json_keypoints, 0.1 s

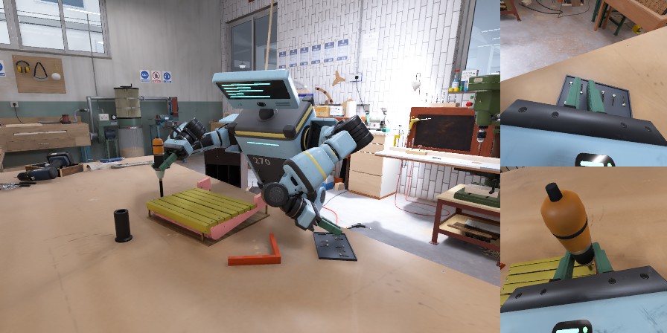R 657 -115 939, 83 1 -55, 0 -100 -1, 35. L 482 460 794, -48 72 -50, 84 55 0, 13. Base. Camera 1241 719 1153, -78 -59 -22, -60 80 0
{"right": {"points": [557.2, -115.8, 1005.3, 657.2, -87.6, 939.3, 657.4, -142.3, 938.8]}, "left": {"points": [539.4, 373.2, 854.5, 496.1, 469.1, 794.3, 468.5, 450.9, 794.4]}, "base": [0.0, 0.0, 0.000]}

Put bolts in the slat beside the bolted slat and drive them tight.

{"right": {"points": [558.2, -116.3, 1002.4, 657.4, -106.1, 934.9, 657.4, -126.1, 934.9]}, "left": {"points": [539.8, 373.0, 854.5, 496.5, 468.8, 794.4, 468.9, 450.7, 794.4]}, "base": [-0.1, -0.1, 0.000]}
